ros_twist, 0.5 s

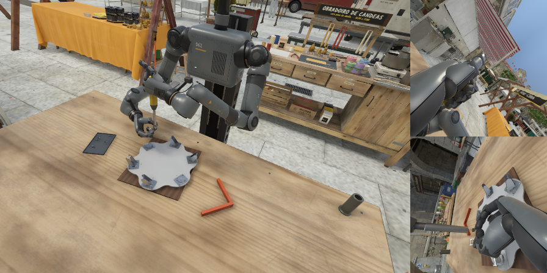R 479 -65 128, -22 97 9, 86 24 -45, 0, tips 17 40 107, 24 53 109, 6 44 68, -13 41 61. L 435 -110 371, -69 -71 14, -72 68 -14, 0, tips 70 -93 79, 24 -38 70, 6 -37 69, -12 -33 65. Camera 1036 404 690, -72 -30 -63, -46 88 11

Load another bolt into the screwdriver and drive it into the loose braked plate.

right_twist: {linear: {x: 0.000, y: 0.001, z: 0.002}, angular: {x: 0.01, y: -0.01, z: -0.15}}
right_gripper: {position: 0.000}
right_thumb: {thumb_x: 0.000, thumb_y: 0.000, thumb_z: 0.000}
right_index: {index_x: 0.000, index_y: 0.000, index_z: 0.000}
right_middle: {middle_x: 0.000, middle_y: 0.000, middle_z: 0.000}
right_ring: {ring_x: 0.000, ring_y: 0.000, ring_z: 0.000}
left_twist: {linear: {x: 0.000, y: 0.000, z: 0.000}, angular: {x: 0.00, y: 0.00, z: 0.00}}
left_gripper: {position: 0.000}
left_thumb: {thumb_x: 0.000, thumb_y: 0.000, thumb_z: 0.000}
left_index: {index_x: 0.000, index_y: 0.000, index_z: 0.000}
left_middle: {middle_x: 0.000, middle_y: 0.000, middle_z: 0.000}
left_ring: {ring_x: 0.000, ring_y: 0.000, ring_z: 0.000}
